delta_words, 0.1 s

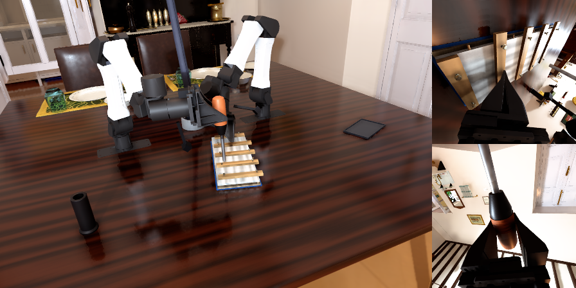R -6 341 820, 99 -3 10, -10 4 99, 37. L 23 503 997, -10 74 -66, -11 -67 -73, 0. Camera 542, -3 46 89, 100 7 0

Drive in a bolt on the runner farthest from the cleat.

R right 1 down 7 near 22 tipaway 1 cw 2 tipleft 1 close 10 L right 0 open 1
